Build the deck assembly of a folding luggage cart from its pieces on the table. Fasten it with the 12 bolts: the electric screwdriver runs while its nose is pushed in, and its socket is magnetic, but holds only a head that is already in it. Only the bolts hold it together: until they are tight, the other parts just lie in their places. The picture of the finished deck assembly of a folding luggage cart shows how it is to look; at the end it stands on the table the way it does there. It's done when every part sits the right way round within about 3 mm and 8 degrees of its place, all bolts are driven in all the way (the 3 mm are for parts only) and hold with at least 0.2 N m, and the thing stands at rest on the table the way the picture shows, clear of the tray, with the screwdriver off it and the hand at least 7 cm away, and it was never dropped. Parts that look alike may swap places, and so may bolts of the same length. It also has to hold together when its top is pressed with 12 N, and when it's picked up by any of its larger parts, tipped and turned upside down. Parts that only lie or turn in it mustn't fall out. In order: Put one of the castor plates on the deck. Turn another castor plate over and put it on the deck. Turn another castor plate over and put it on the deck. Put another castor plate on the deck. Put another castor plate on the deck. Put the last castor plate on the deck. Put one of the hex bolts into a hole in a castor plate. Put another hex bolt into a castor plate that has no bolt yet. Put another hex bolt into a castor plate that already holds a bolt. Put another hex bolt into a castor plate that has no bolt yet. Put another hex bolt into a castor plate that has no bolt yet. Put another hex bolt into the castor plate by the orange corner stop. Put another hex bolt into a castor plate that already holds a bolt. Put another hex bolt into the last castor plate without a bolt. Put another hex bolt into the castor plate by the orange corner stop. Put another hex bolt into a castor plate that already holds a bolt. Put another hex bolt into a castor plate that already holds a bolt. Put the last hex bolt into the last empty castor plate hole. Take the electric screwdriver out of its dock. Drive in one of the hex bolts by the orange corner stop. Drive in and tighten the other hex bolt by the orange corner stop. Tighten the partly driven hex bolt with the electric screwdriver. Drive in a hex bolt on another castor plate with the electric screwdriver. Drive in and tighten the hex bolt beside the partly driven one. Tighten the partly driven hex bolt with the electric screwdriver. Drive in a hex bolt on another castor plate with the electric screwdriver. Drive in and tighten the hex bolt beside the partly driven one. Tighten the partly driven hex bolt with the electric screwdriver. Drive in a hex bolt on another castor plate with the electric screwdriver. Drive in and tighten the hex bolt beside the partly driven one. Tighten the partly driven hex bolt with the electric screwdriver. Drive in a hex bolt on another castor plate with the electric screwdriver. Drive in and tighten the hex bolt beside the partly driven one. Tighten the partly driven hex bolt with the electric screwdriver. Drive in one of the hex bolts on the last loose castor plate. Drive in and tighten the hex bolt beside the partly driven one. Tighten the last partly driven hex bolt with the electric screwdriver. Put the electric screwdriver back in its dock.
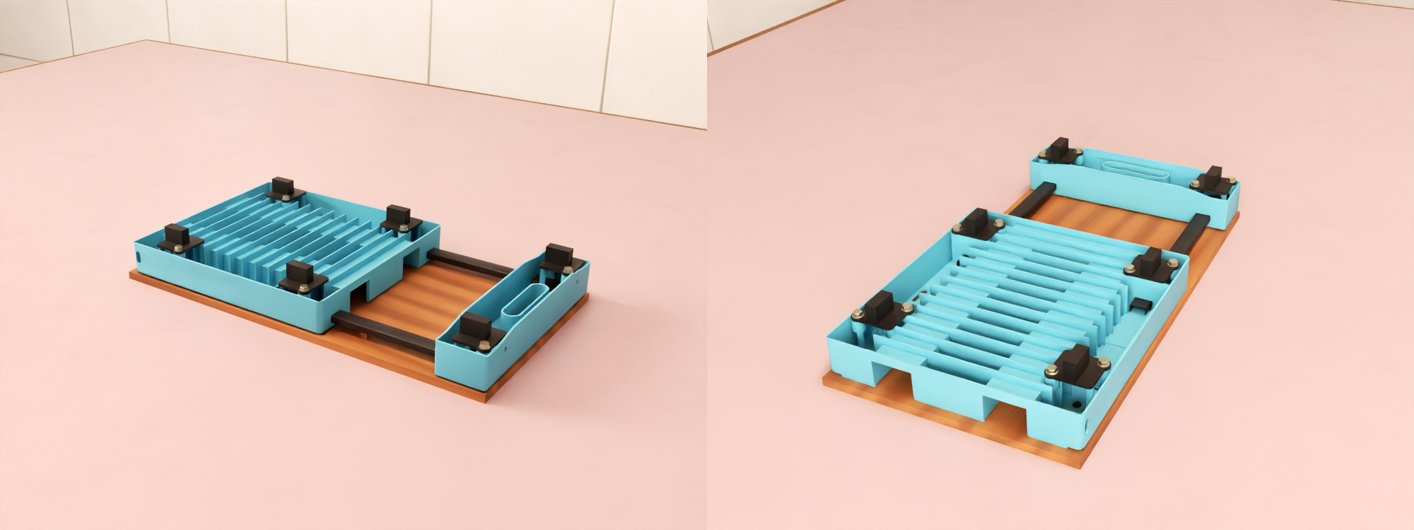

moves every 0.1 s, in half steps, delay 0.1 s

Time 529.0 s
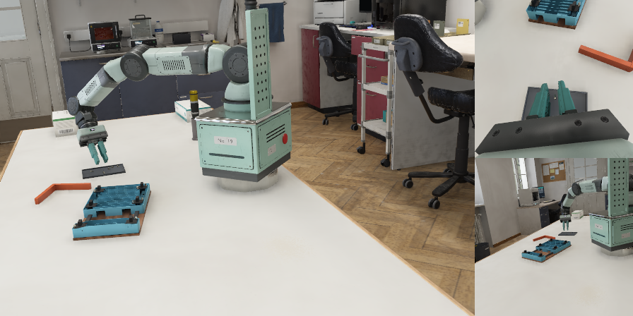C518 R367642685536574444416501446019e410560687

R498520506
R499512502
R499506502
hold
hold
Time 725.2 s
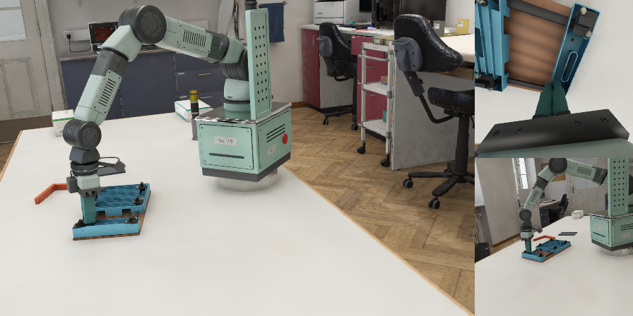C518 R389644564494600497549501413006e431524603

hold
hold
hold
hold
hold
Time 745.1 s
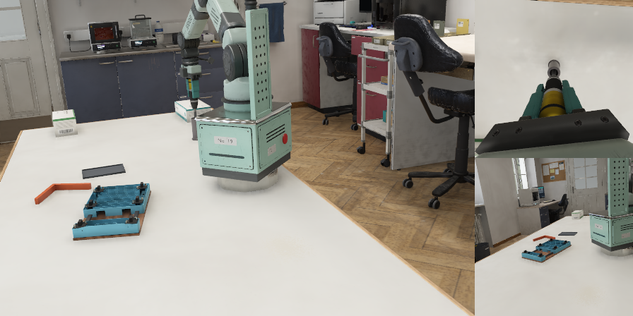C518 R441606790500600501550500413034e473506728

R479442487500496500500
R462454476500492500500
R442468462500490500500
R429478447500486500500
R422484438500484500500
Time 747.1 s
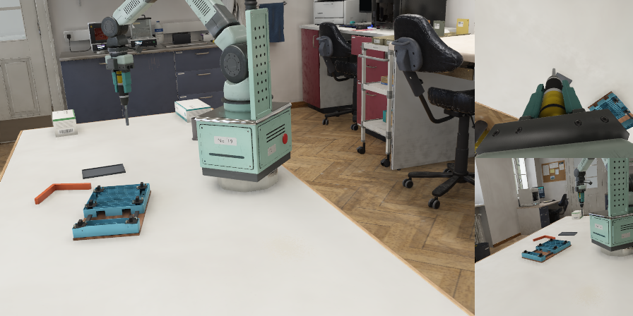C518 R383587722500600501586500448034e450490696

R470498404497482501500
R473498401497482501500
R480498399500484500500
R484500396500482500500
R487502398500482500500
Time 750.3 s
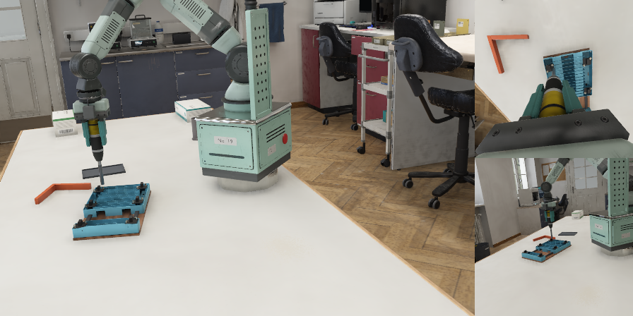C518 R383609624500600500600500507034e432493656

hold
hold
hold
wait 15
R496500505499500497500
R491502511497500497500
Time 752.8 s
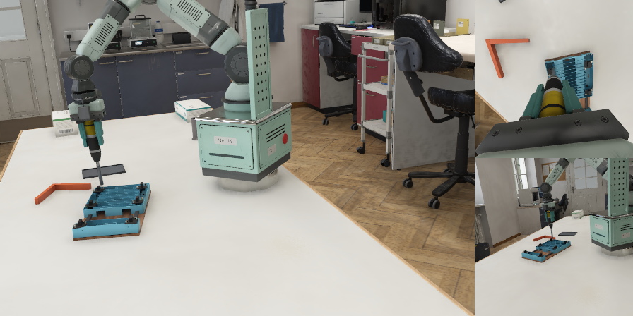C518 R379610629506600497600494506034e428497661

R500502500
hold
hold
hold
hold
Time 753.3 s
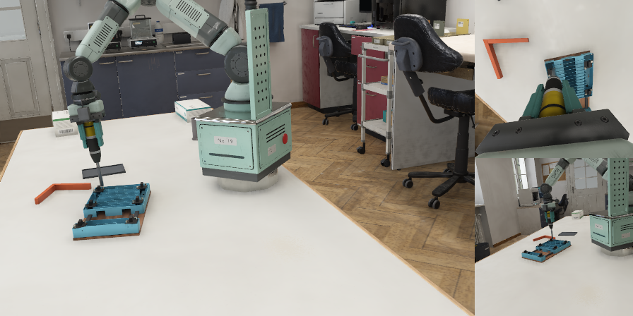C518 R379611629507600496600493506034e427498662

hold
hold
hold
hold
hold
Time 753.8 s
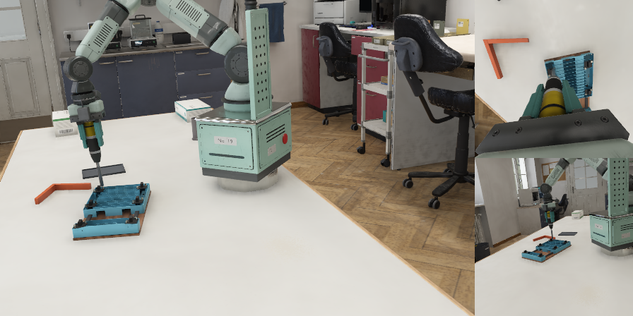C518 R379611629507600496600493506034e427498662

hold
hold
hold
hold
R500500500
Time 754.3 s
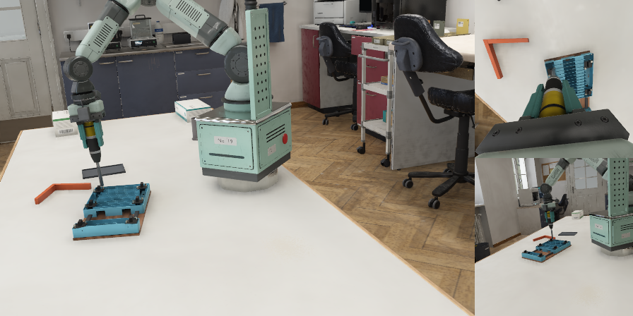C518 R379611629507600496600493506034e427498662

R501502503
hold
R500502500
hold
R500502500
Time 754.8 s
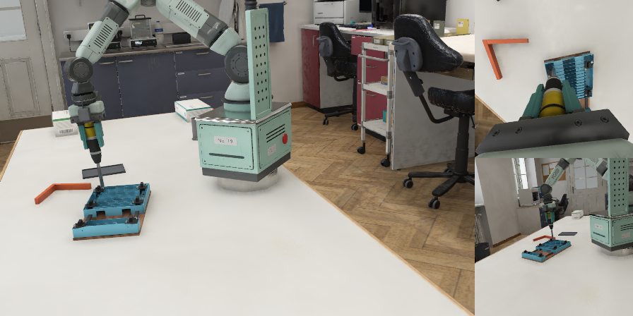C518 R379612629507600496600493506034e427498662

R500502500
hold
hold
hold
hold
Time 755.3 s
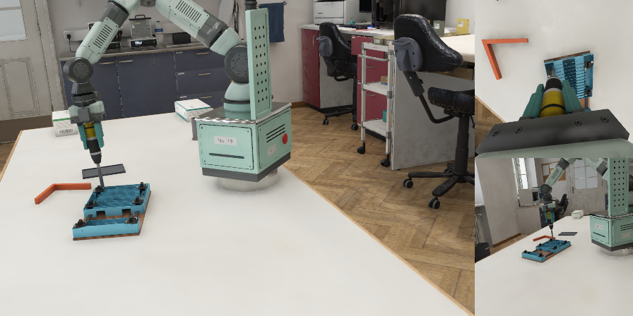C518 R379612629507600496600493506034e427499662

hold
hold
hold
hold
hold
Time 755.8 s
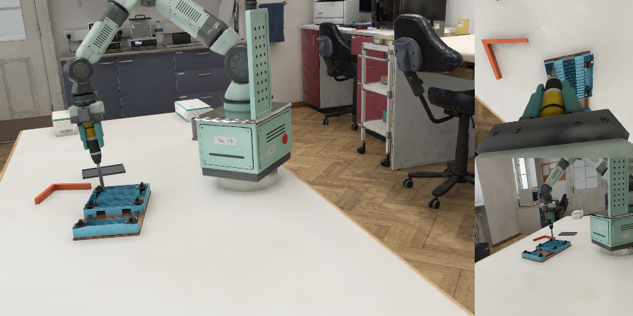C518 R379612629507600496600493506034e427499662

hold
hold
R497502503499500497500
R491502505498500495500
R485502509494500489500
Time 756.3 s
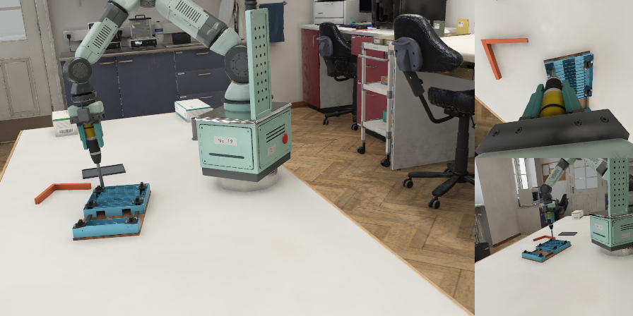C518 R379612629509599495599491507034e427499663

R483502510492500488500
R488502508493500491500
R495502502498500495500
R497502501499500497500
R500504500
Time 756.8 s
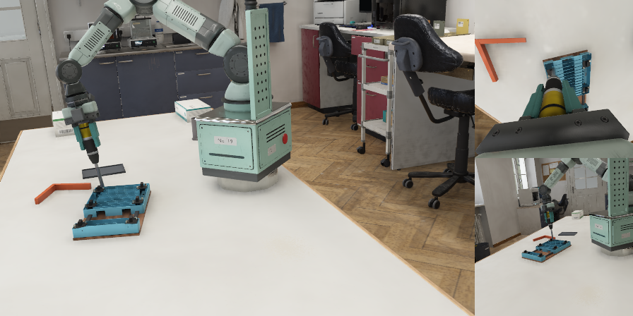C518 R376613631518598490598483507034e423505667

hold
R503506499
hold
R501506498
hold
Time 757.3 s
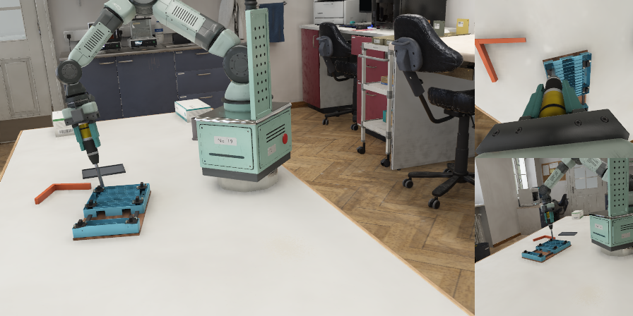C518 R376613631518598489598483507034e423505668

hold
hold
hold
R500502500
R500500500
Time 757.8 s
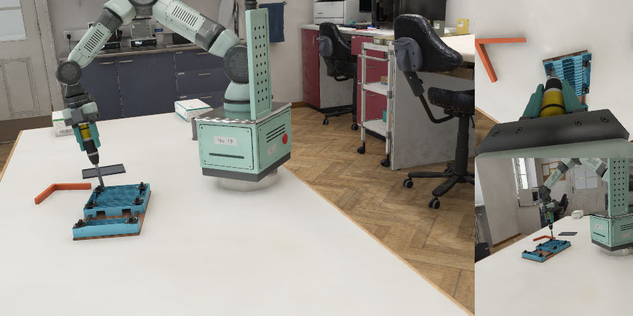C518 R376613631518598490598483507034e422505667

hold
R500498500
hold
hold
hold
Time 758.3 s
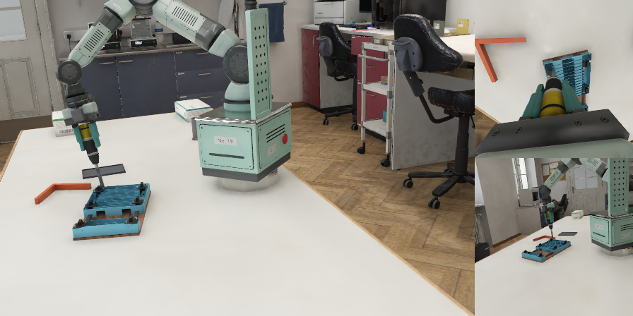C518 R376613631518598489598483507034e422505667

hold
hold
hold
hold
hold
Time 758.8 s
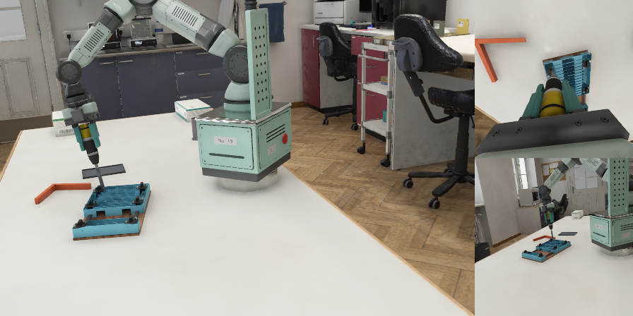C518 R376613631518598489598483507034e422505667

hold
hold
R503498499501500503500
R506498496503500503500
R511498494505500509500
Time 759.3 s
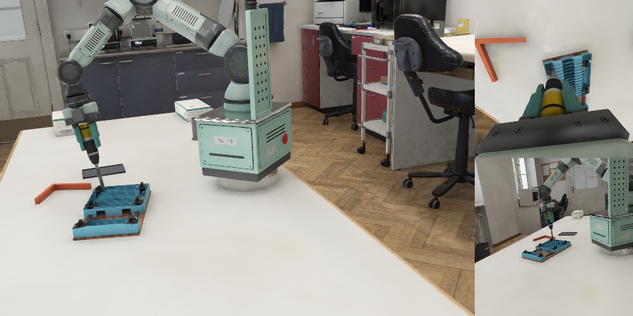C518 R377613630517598490598484507034e423505667

R517498490508500512500
R520498487509500515500
R520500487510500517500
R519500490509500515500
R511502494505500509500
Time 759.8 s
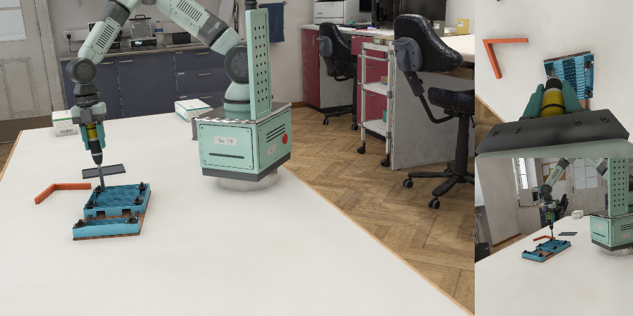C518 R381612628503600499600497506034e428497660

R505504498502500505500
R503506499
R500506500
hold
hold
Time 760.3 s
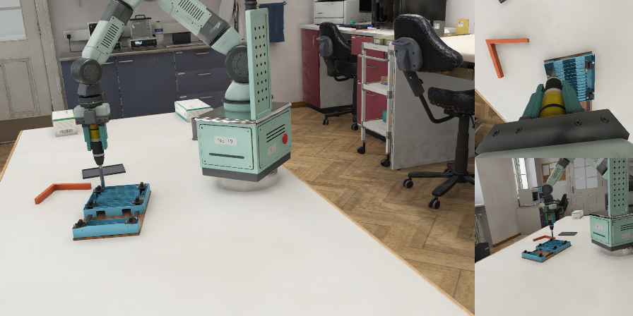C518 R382613627500600500600500506034e430495657

R500506500
hold
hold
hold
hold
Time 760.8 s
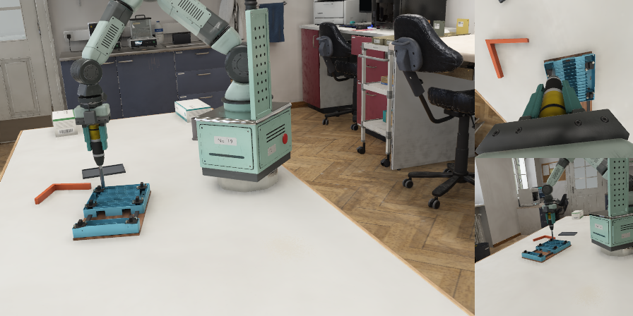C518 R382613627500600500600500506034e430495657

hold
hold
R500506500
hold
hold
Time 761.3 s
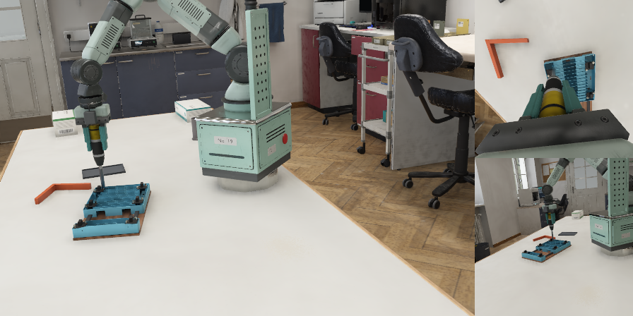C518 R382613627500600500600500506034e430495657

hold
hold
hold
hold
hold
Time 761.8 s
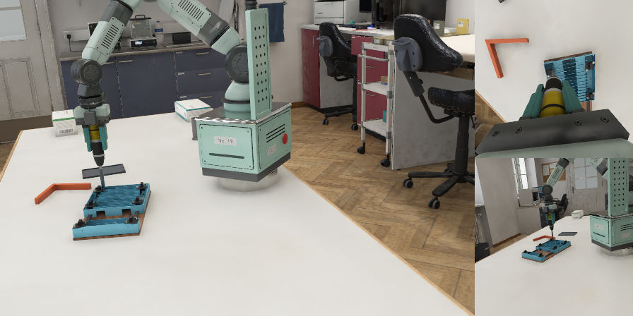C518 R382613627500600500600500506034e430495657

hold
hold
R500502500
R500498500
R500496500
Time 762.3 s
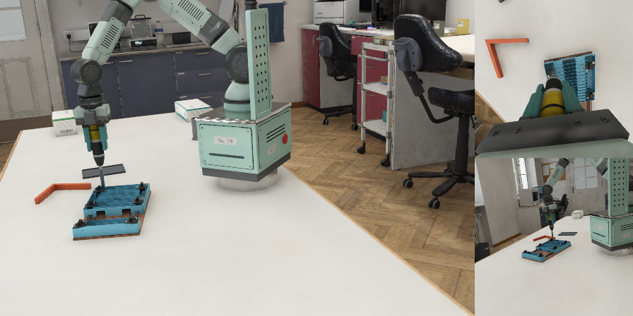C518 R382613627500600500600500506034e430495657

hold
hold
hold
hold
Re496504509
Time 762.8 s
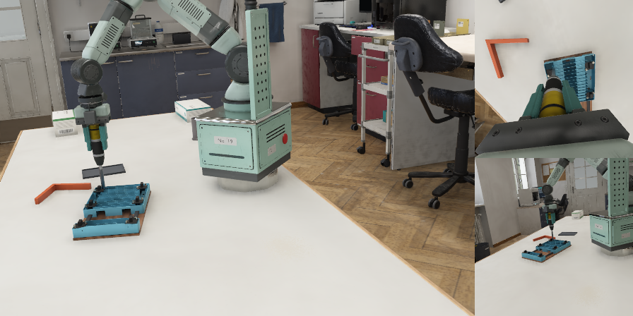C518 R382613627500600500600500506034e430495657

hold
hold
hold
hold
hold
hold
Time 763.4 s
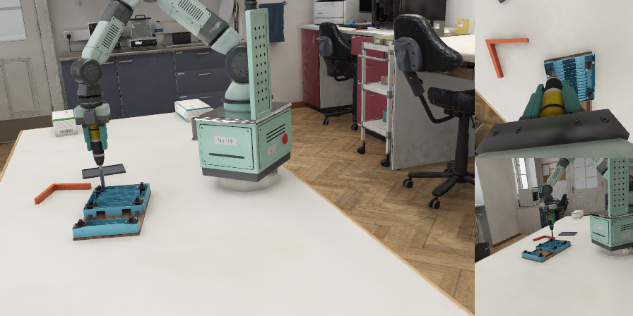C518 R382613627500600500600500506034e430496658

hold
hold
hold
hold
hold
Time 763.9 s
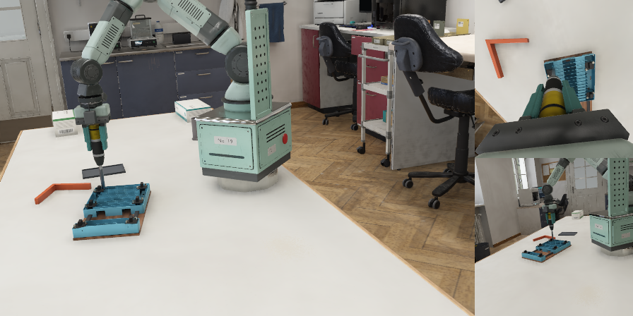C518 R382613627500600500600500506034e430496658

hold
hold
hold
hold
R504500501499500502500
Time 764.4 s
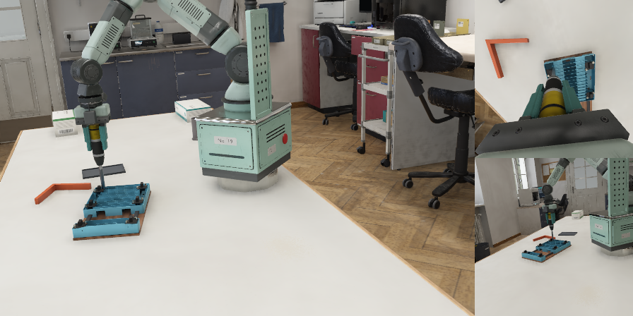C518 R382613627500600500600500506034e430496658

R509500504499500508500
R516500504497500514500
R519502506496500516500
R521502506495500517500
R524504505497500518500
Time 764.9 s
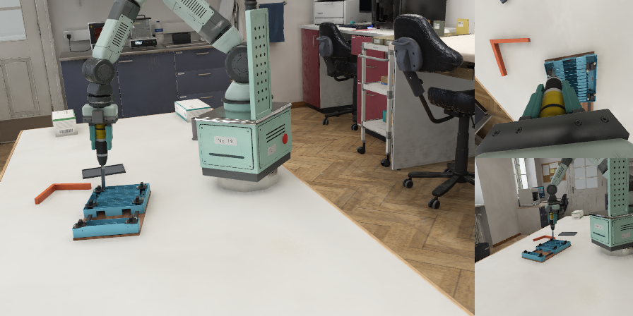C518 R386613628489599497599511506034e434491657

R524504505497500518500
R521506506495500517500
R521506506495500517500
R522506505498500516500
R524510505498500516500
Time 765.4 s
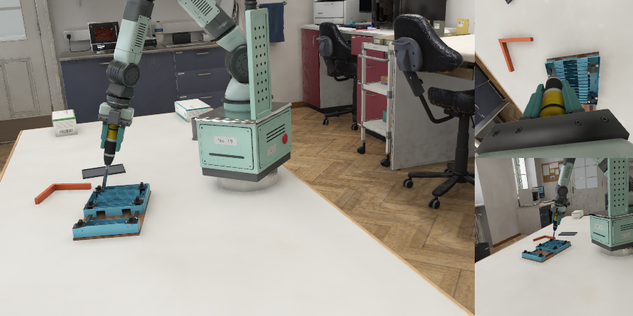C518 R391614629470595493595530505034e442485647

R524510505496500516500
R524510505495500517500
R522508505496500516500
R520504504497500514500
R512494503497500512500
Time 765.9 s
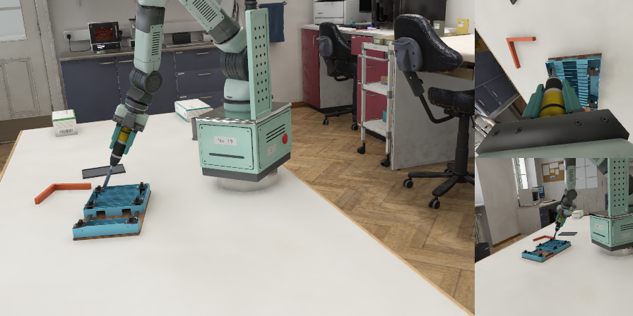C518 R397616631455589489589546504034e448487624

R504484501
R493480495501500498500
R482476486502500490500
R473476482505500483500
R465480479507498477500
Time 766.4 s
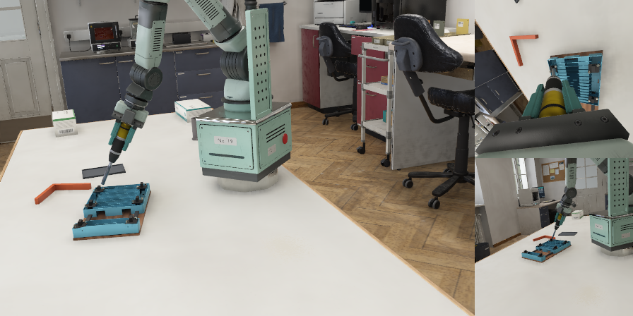C518 R396612629456589489589545504034e451485625

R459484479507498473500
R454484481507500473500
R453484479508500471500
R452484474507500466500
R459492475505500467500
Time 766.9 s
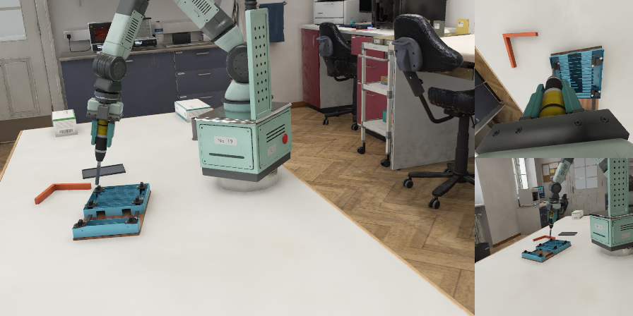C518 R385609624480598497598520507034e440486653

R464498477505500472500
R473502482504500480500
R486502488503500488500
R494502493
hold
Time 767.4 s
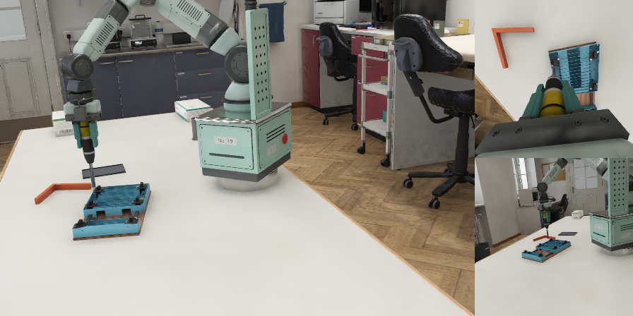C518 R377609619500600500600500507034e428498659

hold
hold
hold
Re514486456
Re514486456
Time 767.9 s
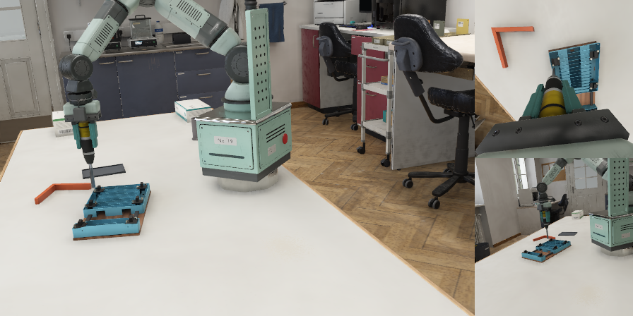C518 R377609619500600500600500507034e427498658

Re514486456
Re514486456
hold
hold
hold
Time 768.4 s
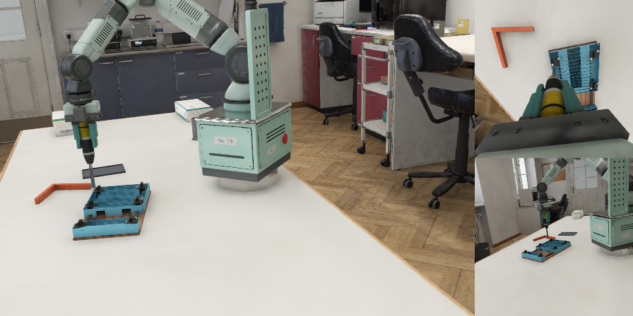C518 R377609619500600500600500507034e427498658

hold
hold
hold
hold
hold
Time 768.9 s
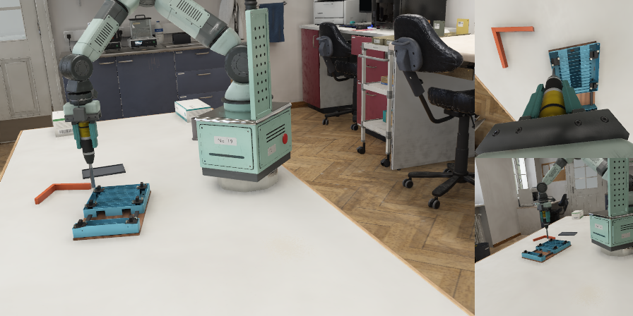C518 R377609619500600500600500507034e427498658

hold
hold
hold
hold
hold
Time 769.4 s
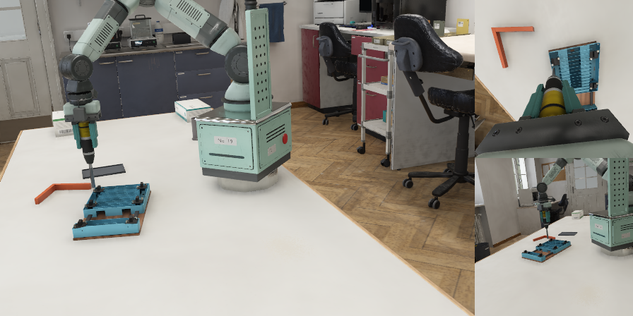C518 R377609619500600500600500507034e427498658

hold
hold
hold
hold
hold
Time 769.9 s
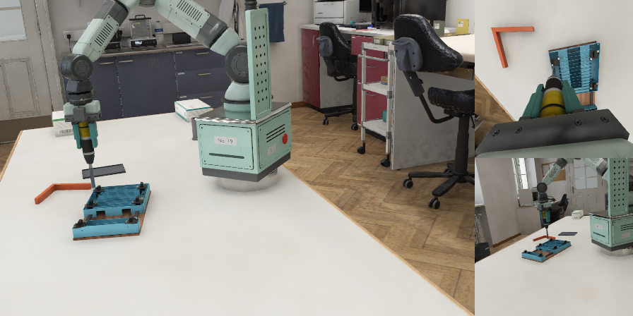C518 R377609619500600500600500507034e427498658

hold
hold
hold
R499498502
R499500508498500499500
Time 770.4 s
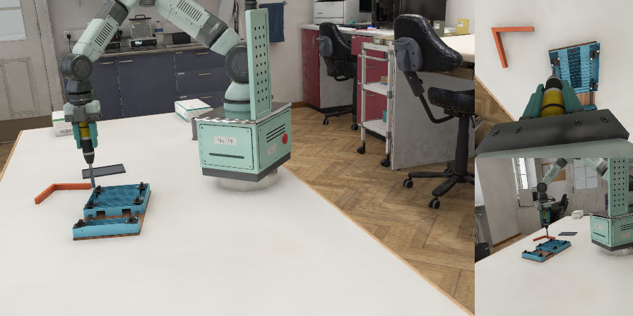C518 R377609619500600500600500507034e427498658

R500500517494500500500
R500502528487502501500
R499504534482500501500
R500508532484500502500
R501508520487500501500
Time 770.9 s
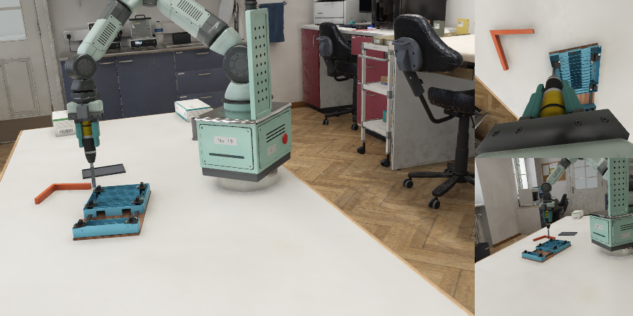C518 R377610626499600490600502507034e428498666

R499504508
R499502502
hold
hold
hold
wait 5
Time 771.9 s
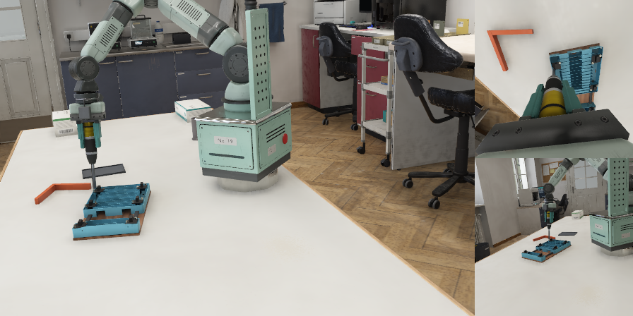C518 R377611627498599486600502506034e428499671

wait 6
R499500497
hold
R500502500
R500502500
R501502498
hold
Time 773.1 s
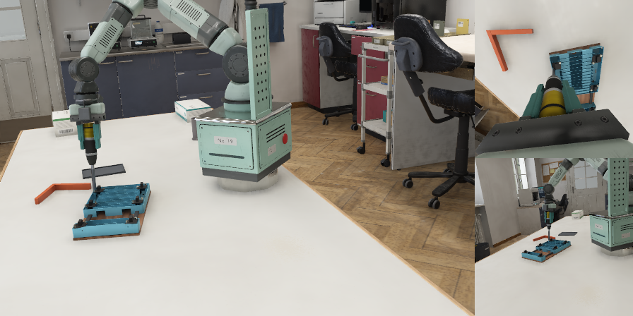C518 R377612627498599486600502506034e427500671

R500502500
hold
hold
hold
hold
